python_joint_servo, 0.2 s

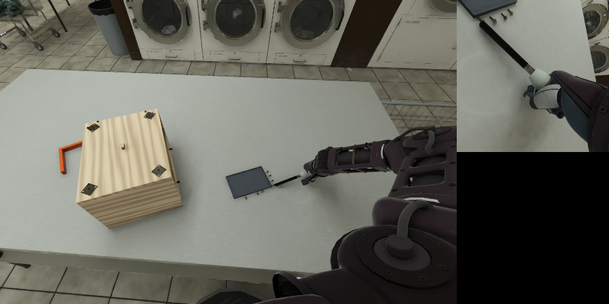R joints 53 72 -106 79 41 -30 54, 352 -496 9, -33 -22 -92, 94 -21 -29, 0, tips 30 53 86, 17 30 60, 5 29 59, -7 25 55, -18 24 54. Torso joints 744. Base. Head -26 51. Camera 119 -37 699, 56 -27 -78, -44 -90 0
arm.servo_j([0.917, 1.260, -1.859, 1.386, 0.714, -0.524, 0.947])
arm.gripper.move(0.000)
arm.move_thumb(0.030, 0.053, 0.086)
arm.move_index(0.017, 0.030, 0.060)
arm.move_middle(0.005, 0.029, 0.059)
arm.move_ring(-0.007, 0.025, 0.055)
arm.move_little(-0.018, 0.024, 0.054)
torso.move(0.744)
base.move(0.000, 0.000, 0.000)
head.move(-0.450, 0.897)

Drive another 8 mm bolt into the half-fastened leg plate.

arm.servo_j([0.973, 1.237, -1.895, 1.354, 0.921, -0.588, 0.782])
arm.move_thumb(0.028, 0.056, 0.085)
arm.move_index(0.018, 0.039, 0.046)
arm.move_middle(0.005, 0.037, 0.048)
arm.move_ring(-0.009, 0.036, 0.046)
arm.move_little(-0.018, 0.033, 0.039)
head.move(-0.448, 0.897)
